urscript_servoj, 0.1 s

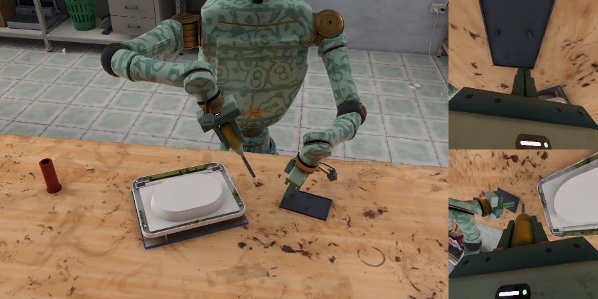R joints 103 42 -87 102 127 -82 77, 516 -103 254, 8 44 -90, 10 -90 -43, 33. L joints 54 15 -45 81 97 -120 -37, 514 70 44, -10 -28 -95, 85 -52 6, 2. Torso joints 284. Base. Camera 1461 -178 937, -80 4 -60, 5 100 0
servoj([1.7952, 0.7316, -1.5244, 1.7740, 2.2098, -1.4385, 1.3470]) # right
rq_move(179) # right
servoj([0.9355, 0.2594, -0.7937, 1.4135, 1.6992, -2.0988, -0.6417]) # left
rq_move(251) # left
set_torso([0.284])
set_base([0.000, 0.000, 0.0000])

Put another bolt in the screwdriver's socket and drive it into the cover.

servoj([1.7227, 0.7063, -1.5191, 1.8088, 2.1026, -1.3274, 1.3547]) # right
rq_move(255) # right
servoj([0.9399, 0.2657, -0.7935, 1.3976, 1.7212, -2.0624, -0.4160]) # left
rq_move(255) # left
set_base([0.000, 0.000, 0.0004])
